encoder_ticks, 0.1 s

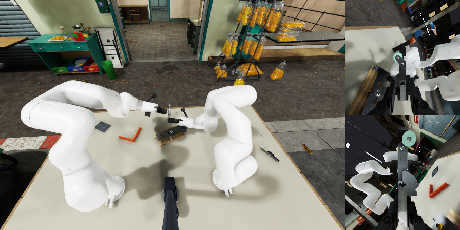R joints 23 35 -17 136 104 114 -106, 418 -37 165, 0 96 30, 49 26 -83, 14. L joints 59 12 -46 130 89 76 -75, 468 18 211, -6 -94 -34, -50 -26 82, 27. Camera -82 -6 805, 65 -5 -76, -8 -100 0
2307,2441,1857,3597,3232,3349,838,14,2714,2186,1519,3524,3058,2914,1200,27

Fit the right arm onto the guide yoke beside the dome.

2309,2446,1863,3590,3244,3349,834,8,2713,2187,1519,3524,3058,2915,1199,27
